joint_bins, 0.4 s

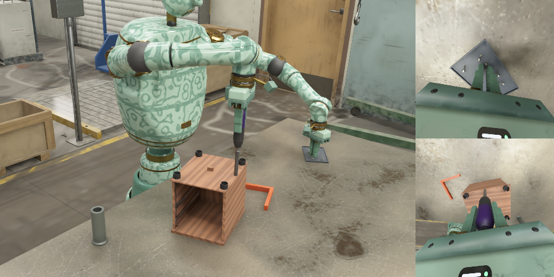R joints 117 32 -102 65 -114 117 -28, 592 -258 348, -1 0 -100, 34 -94 0, 31. L joints 73 47 -88 66 -122 80 -108, 538 385 16, -1 -1 -100, -96 27 0, 8. Torso joints 319. Base. Camera 1248 -1213 809, -58 71 -40, 77 64 3

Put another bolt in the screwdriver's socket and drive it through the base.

134 127 128 132 129 134 130 48 128 127 128 127 128 129 129 1 128 128 128 128
